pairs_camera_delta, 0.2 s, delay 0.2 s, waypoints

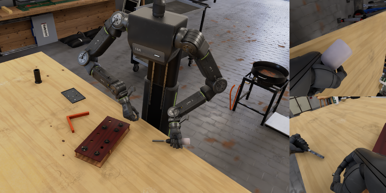R -34 121 1481, 65 56 52, -13 75 -65, 0, tips 15 34 89, 16 43 91, 5 36 58, -9 34 52, -18 33 47. L 167 259 1360, -20 44 -87, -30 -88 -38, 0, tips 30 -53 87, 17 -30 59, 5 -29 59, -7 -25 55, -18 -24 54. Base. Camera 1787, 8 -82 -57

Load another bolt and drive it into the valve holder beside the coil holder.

R: position x=+45 y=+75 z=-25 rotation rx=-7.3 ry=-7.8 rz=+16.1 thumb thumb_x=+0 thumb_y=+1 thumb_z=+0 index index_x=+0 index_y=+0 index_z=+0 middle middle_x=+0 middle_y=+0 middle_z=+1 ring ring_x=+0 ring_y=+0 ring_z=+1 little little_x=+0 little_y=+0 little_z=+0 | L: position x=+0 y=+1 z=+0 rotation rx=-0.3 ry=+0.3 rz=+0.2 thumb thumb_x=-1 thumb_y=-4 thumb_z=-2 index index_x=+1 index_y=-10 index_z=-12 middle middle_x=+0 middle_y=-8 middle_z=-10 ring ring_x=-2 ring_y=-10 ring_z=-12 little little_x=+0 little_y=-9 little_z=-15 | base forward=+0 left=+0 turn_left=+0.1
